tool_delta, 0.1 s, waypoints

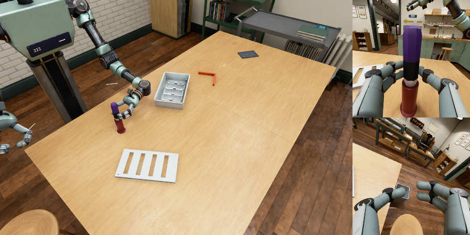R -502 514 361, 61 36 -71, -52 -49 -70, 20, tips 0 -19 129, 12 18 131, -12 18 131. L -314 750 745, -53 6 -84, -85 -1 53, 24, tips 0 20 145, 12 -21 147, -12 -21 146. Base. Camera 877, -1 72 69, 100 1 0

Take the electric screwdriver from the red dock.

R501499500500500500499t500501500i500500500m500500500 L538498497500498501485t500476490i500519492m500517494 B500500500
